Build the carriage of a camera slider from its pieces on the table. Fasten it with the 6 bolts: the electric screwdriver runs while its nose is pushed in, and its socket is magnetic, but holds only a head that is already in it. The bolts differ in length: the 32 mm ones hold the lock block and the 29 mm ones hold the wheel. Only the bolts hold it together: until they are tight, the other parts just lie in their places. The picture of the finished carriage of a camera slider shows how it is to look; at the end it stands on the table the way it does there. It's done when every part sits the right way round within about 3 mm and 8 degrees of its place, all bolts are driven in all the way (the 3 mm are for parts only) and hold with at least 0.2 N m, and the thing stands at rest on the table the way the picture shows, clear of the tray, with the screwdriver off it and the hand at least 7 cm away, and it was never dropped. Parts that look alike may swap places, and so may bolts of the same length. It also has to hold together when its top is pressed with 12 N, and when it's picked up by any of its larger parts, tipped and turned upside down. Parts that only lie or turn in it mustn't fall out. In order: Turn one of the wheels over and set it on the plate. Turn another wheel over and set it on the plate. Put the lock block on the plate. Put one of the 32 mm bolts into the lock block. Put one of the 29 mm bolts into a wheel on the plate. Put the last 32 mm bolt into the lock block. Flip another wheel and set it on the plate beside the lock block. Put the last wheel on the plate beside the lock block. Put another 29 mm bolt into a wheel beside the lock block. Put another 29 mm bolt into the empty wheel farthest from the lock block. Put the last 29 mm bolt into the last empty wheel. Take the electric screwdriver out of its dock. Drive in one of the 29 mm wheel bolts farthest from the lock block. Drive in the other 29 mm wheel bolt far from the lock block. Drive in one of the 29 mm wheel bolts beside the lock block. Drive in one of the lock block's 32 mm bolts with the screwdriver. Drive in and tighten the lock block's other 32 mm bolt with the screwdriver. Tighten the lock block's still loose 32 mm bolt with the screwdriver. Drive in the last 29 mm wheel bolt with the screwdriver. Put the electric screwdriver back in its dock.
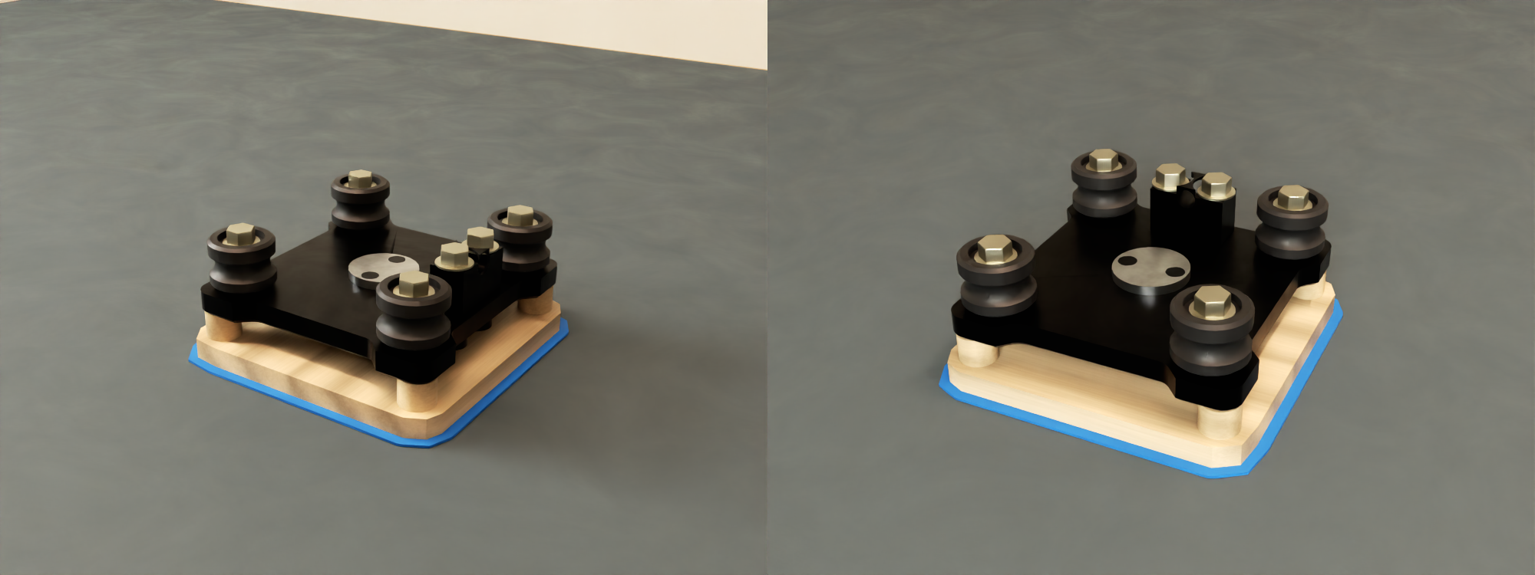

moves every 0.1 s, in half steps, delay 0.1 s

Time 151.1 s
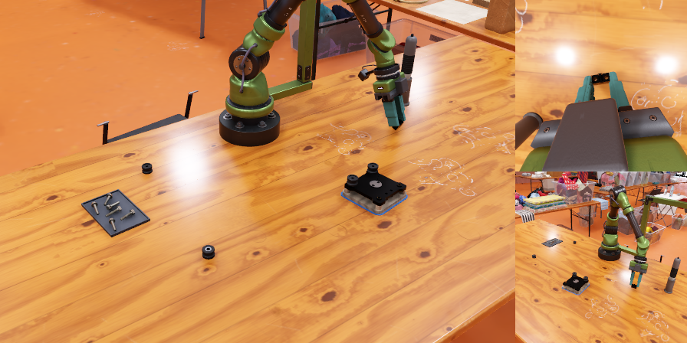C533 R595695620531591473435500424029e533583612

R497500477479520477500e508502529
R497500477477520478500
R497500477477520478500
R496504479479518481500
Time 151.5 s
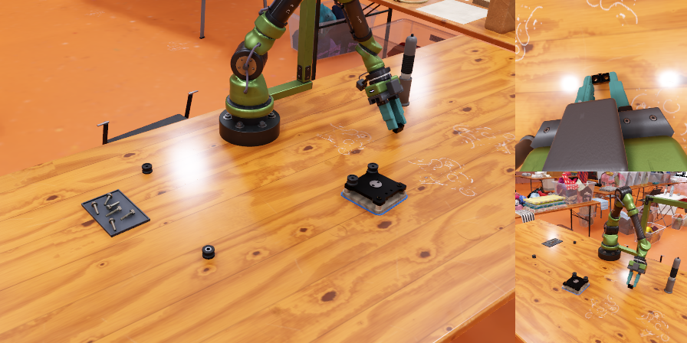C533 R595695615540579454424500435029e536584619

R496508484481514485500
R497512490488508490500
R499516494495504496500
R501512497497502499500
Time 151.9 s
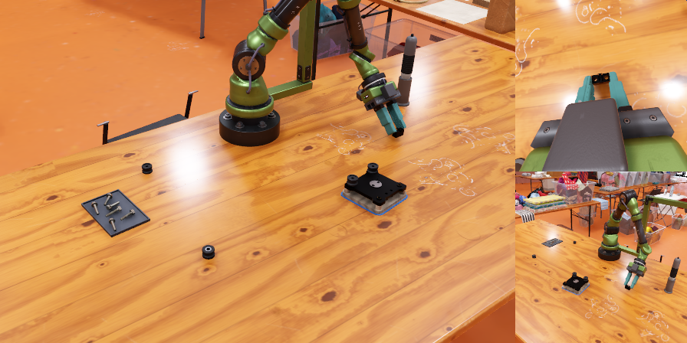C533 R594698613542571444420500441029e541588622

R500506500
hold
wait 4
R500502500
R500504500
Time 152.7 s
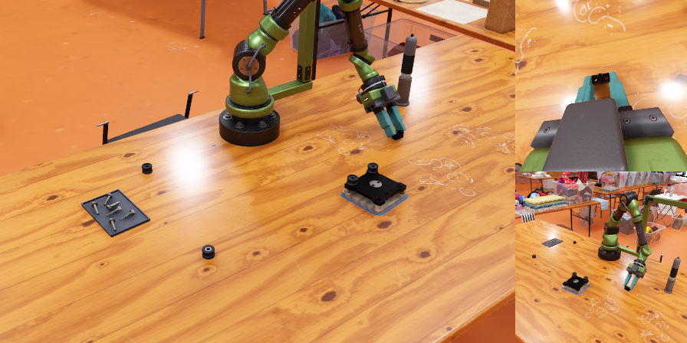C533 R594698613542571443419500441029e542589623

R500508500
R500510500
R500510500
R500508500
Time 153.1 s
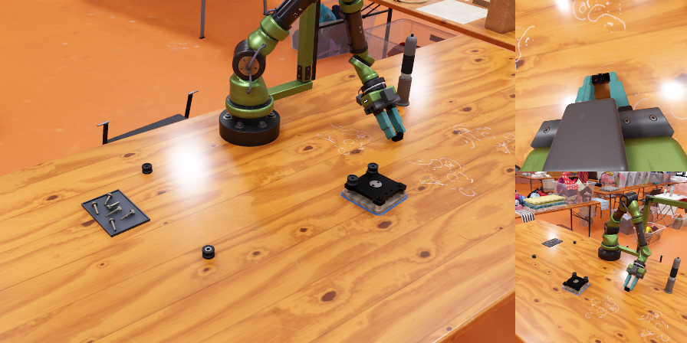C533 R594700613542571443419500441029e543590623

R500500500
hold
hold
hold
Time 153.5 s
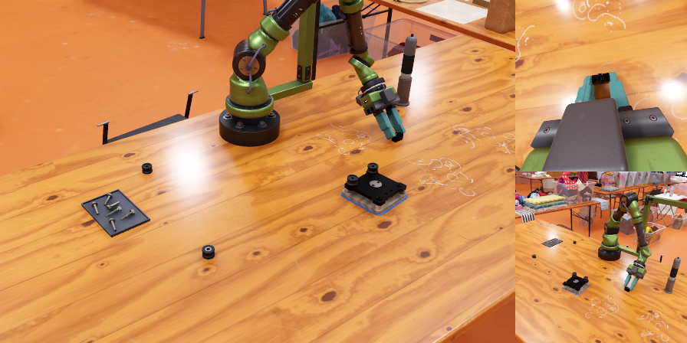C533 R594700613542571443419500441029e543590623

hold
hold
hold
R500500500500500500516
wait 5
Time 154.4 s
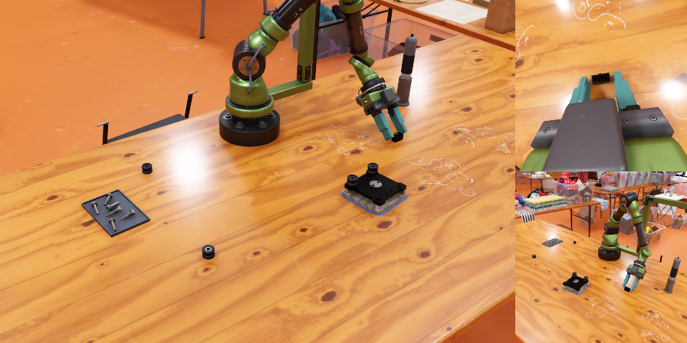C533 R594700613542571443419500441045e543590623

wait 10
R500500500503500501500
R500500500507500505500
R501500497514500511500
R502502499522500516500
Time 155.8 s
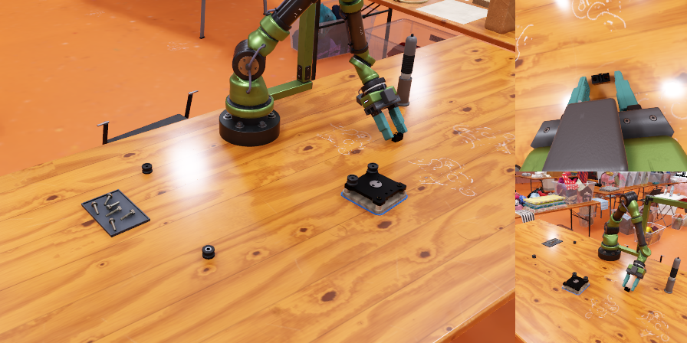C533 R594700613540574446420500441045e542589620

R501502497526500520500
R502500499529500521500
R500500500529500521500
R502498499529500521500
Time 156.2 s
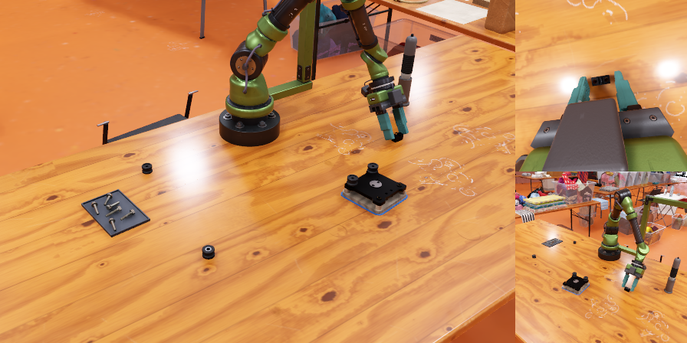C533 R594700612528588462419500441045e538586611

R502498499529500521500
R500498500529500521500
R500498500529500521500
R500498500528500519500
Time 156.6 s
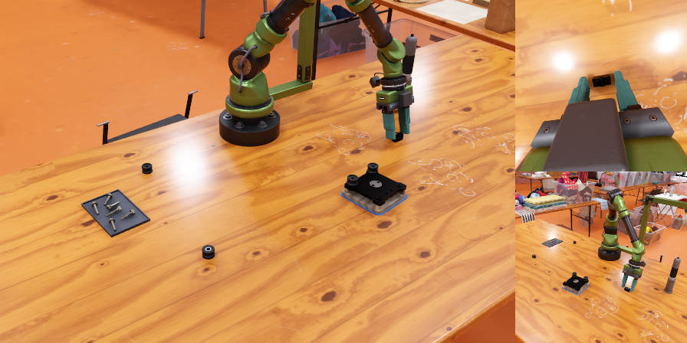C533 R595699612511598485419500441045e537589599

R500498500526500516500
R500498500520500512500
R500498500511500508500
R500500500
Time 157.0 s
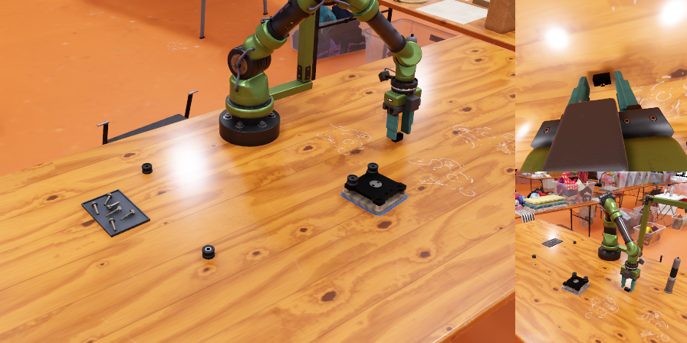C533 R595699612501600500419501441045e537592592

hold
hold
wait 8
R500502500
R500506500500498500503
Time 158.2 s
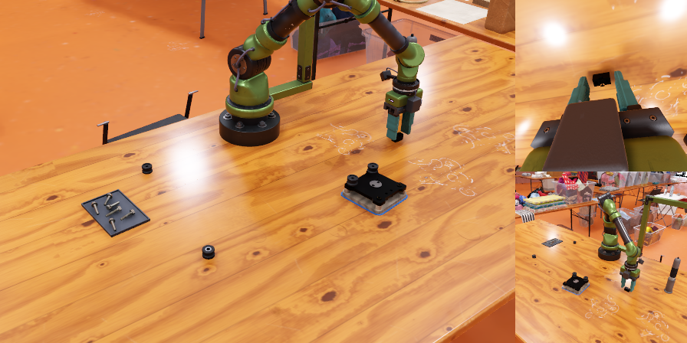C533 R595699612501600500419501441045e537593592

R498512501
R496516502499500503497
R498512501
R500508500500500500460
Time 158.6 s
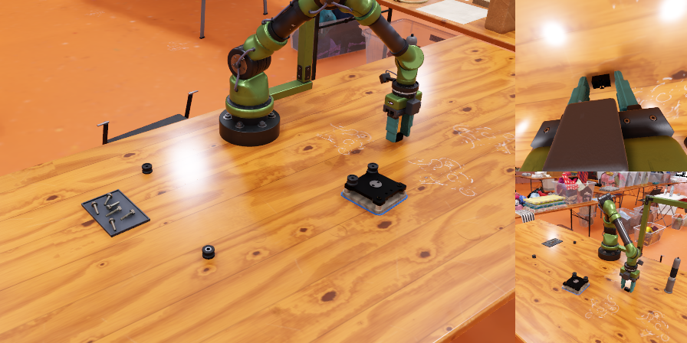C533 R594702612500600500420500441042e539594592

R500504500500500500460
R500500500500500500471
hold
hold
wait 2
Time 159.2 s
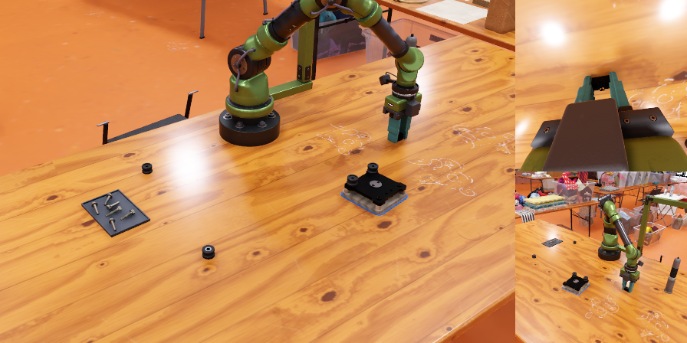C533 R594702612500600500420500441029e539594592

hold
hold
Re501486533
hold
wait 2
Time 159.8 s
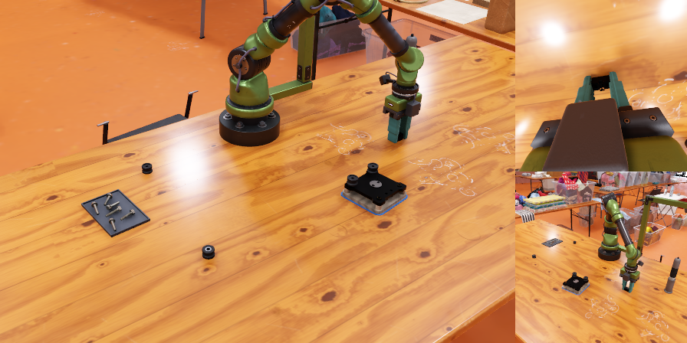C533 R594702612500600500420500441029e539592596

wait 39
R500496500
R500486496
R498474487
R494464467500498500500
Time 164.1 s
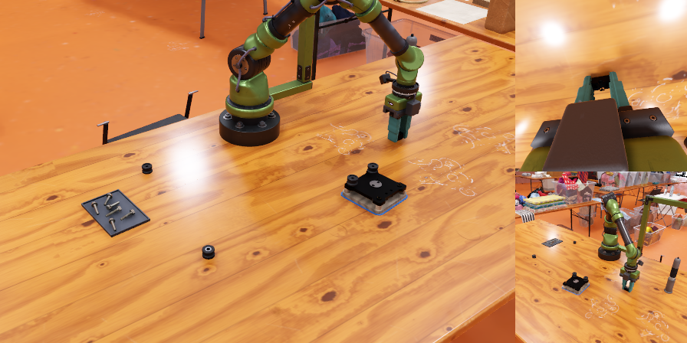C533 R594699611500600500420500441029e538591595

R491458446
R489460429500496500500
R487464417500496500500
R484470412500496500500
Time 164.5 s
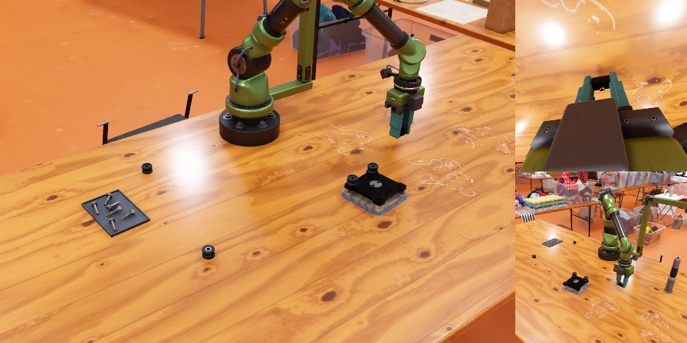C533 R592690596501600500421500438029e529587592

R482476413500496500500
R480480413500496500500
R478484413498496501500
R475488412498494501500
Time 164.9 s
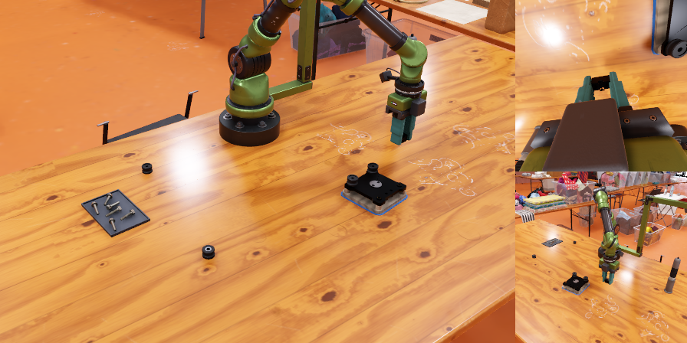C533 R587686576501600500423500436029e523586586

R475492412
R473496413500496500500
R471500414500496500500e479514464
R471506414500496500500
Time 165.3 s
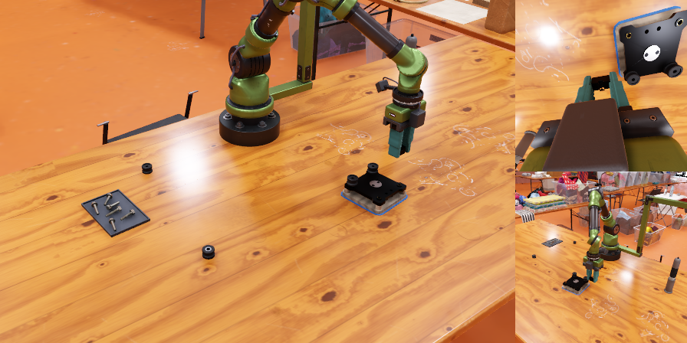C533 R582684559501600500425500433029e518588580

R471510416500496500500
R473518426498496501500
R478524439498496501500
R486526460
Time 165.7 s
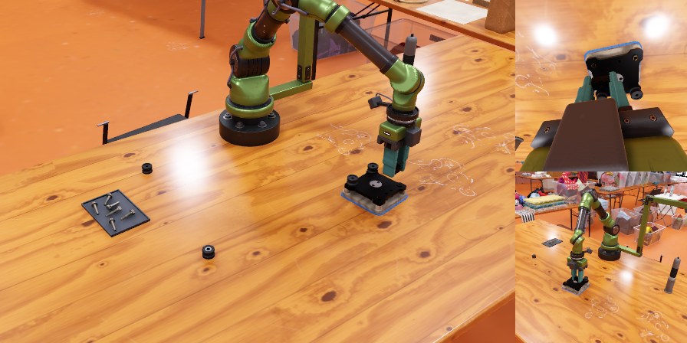C533 R576688542500600499427500431029e516593573

R494524480
R498516492
R499506498
R500502500
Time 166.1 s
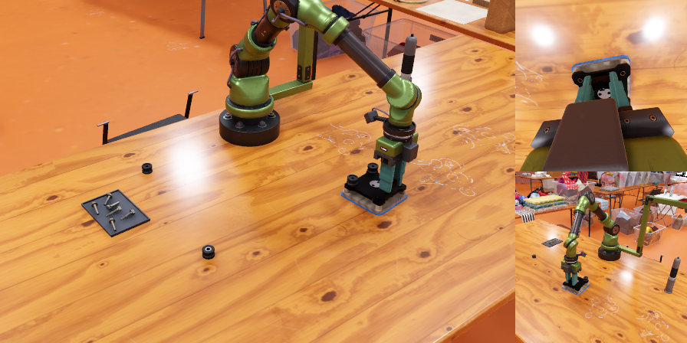C533 R575692538500600499428499431029e516595571

hold
hold
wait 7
R501502502502500499500
R501506502
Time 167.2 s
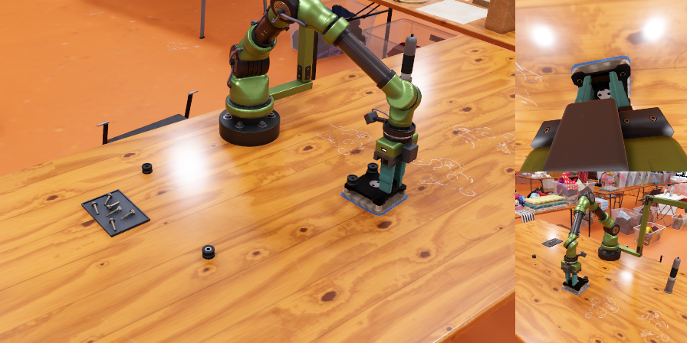C533 R575692538500600499428500431029e516595570

R500508500
R498508501
R499508503
R500508500
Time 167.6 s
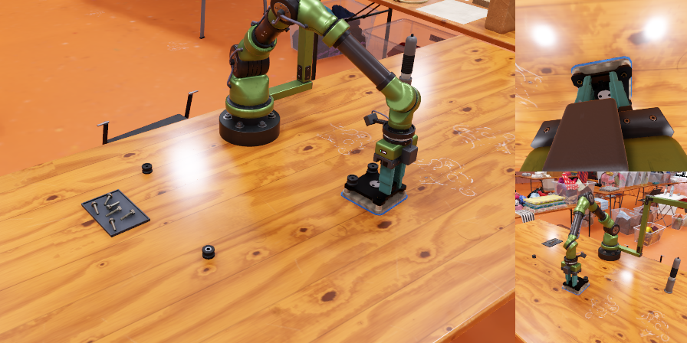C533 R575694538501600500428500431029e517595570

R500508500
R500508500
R500500500
hold
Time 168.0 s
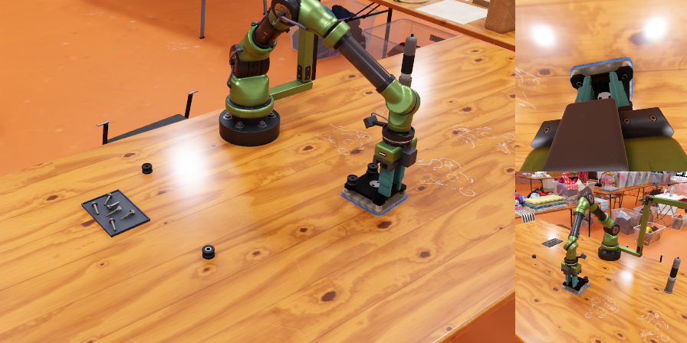C533 R575695538500600500428500431029e517596570

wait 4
R500500500500500500514
R500500500500500500509
hold
hold
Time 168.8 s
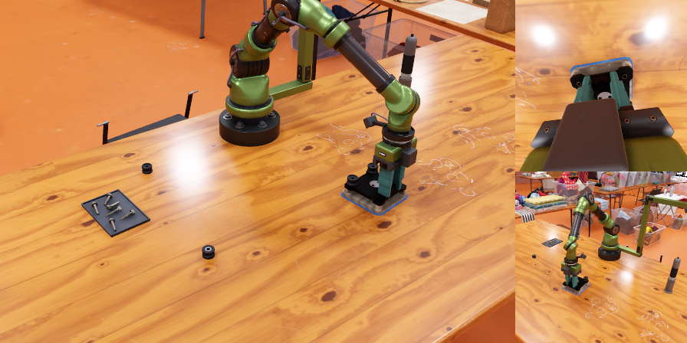C533 R575695538500600500428500431043e517596570

hold
hold
hold
R500498500
R500494500
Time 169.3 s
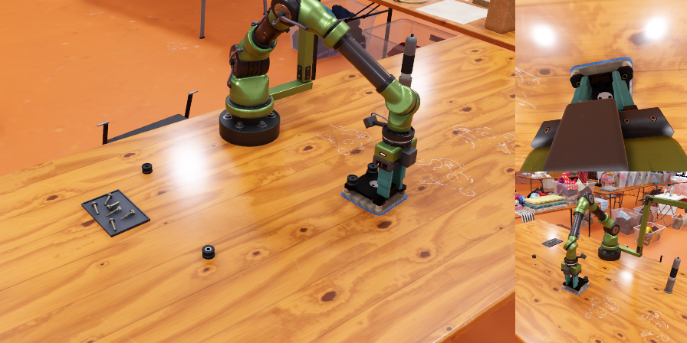C533 R575695538500600500428500431038e517596570

R500482500
R500472500
R500476500
R500486500
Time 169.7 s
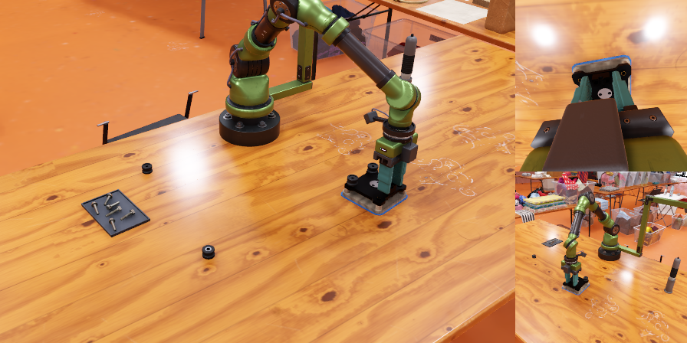C533 R575690538501600500428500431038e516594571

hold
R500498500
hold
hold
hold
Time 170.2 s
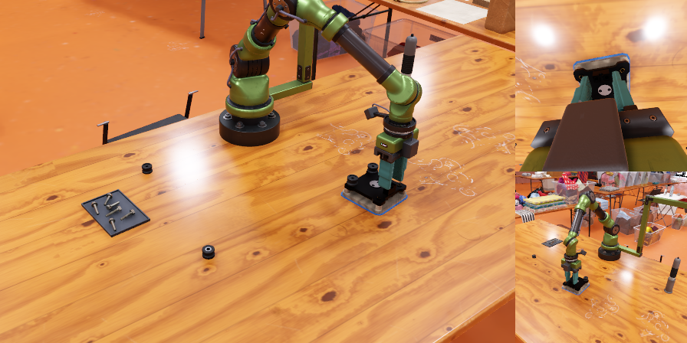C533 R575689538501600500428500431038e516594572

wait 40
R499498498
R495494496500502500505
R485486488501506502500
R469480475501510502507
R450476460504514503500
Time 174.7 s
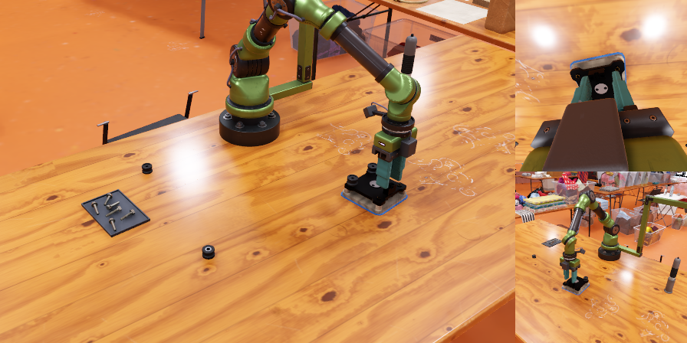C533 R571687535500600500425500434045e514592572

R435476448504520503506
R426478443504522503500
R419482443506524504506
R415486447506524504500
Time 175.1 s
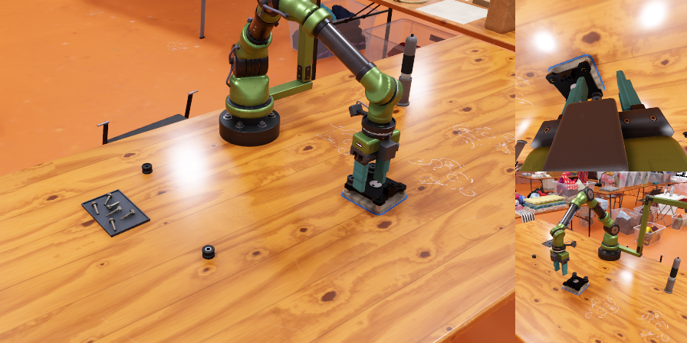C533 R555682523498600504415500447057e507591571

R412490451506524504506e462504488
R411490453506524504500
R410492456505524504506
R409494463504522503500
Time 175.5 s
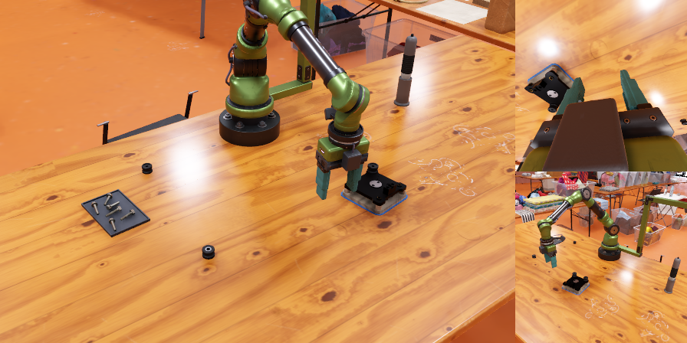C533 R536679513497600509407500464069e499592568

R408496466505522502506
R408498469505522502500
R405500472505522502505
R402500476505524502500e459512490
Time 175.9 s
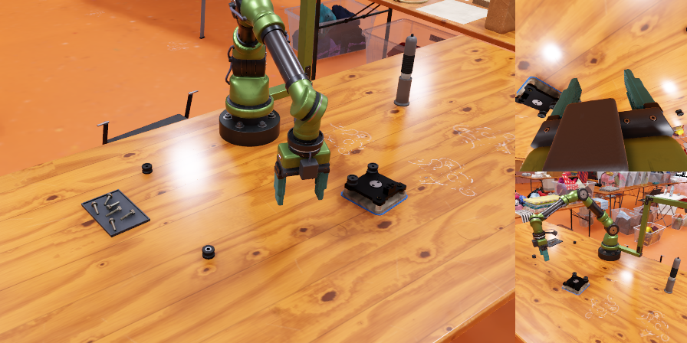C533 R515679506498599513402501480080e492594566

R400500479505524502506
R401502481505522502500
R400504484505522502505
R401506490507522501500
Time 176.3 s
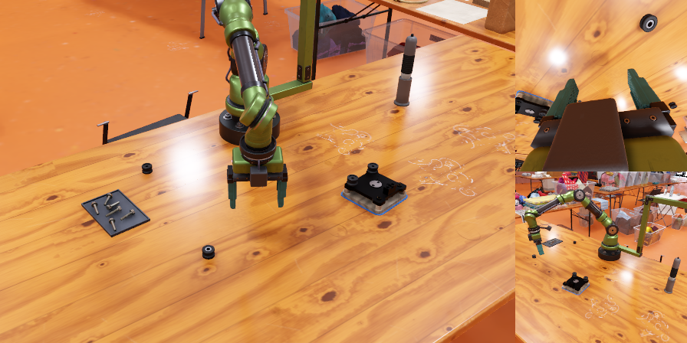C533 R493679501500598518400500498091e483597564

R401508495506522499503
R401508499504522500500
R403508503504522500500e472516494
R403510504506522499500e481520489
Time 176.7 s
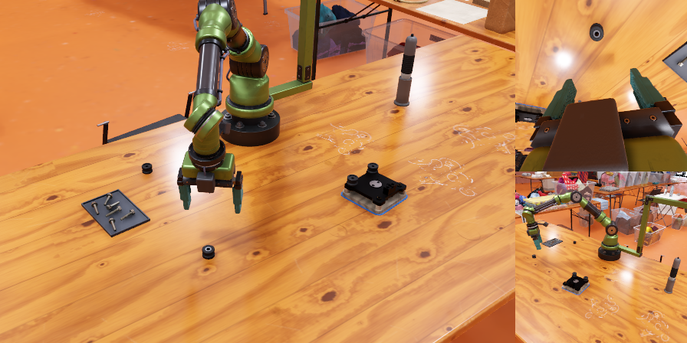C533 R471681501504597522401501515094e476601562

R405512508504522500500e482524487
R405514513504522500500e482526487
R404514515506522499500e483530484
R406516519506520499500e482534482
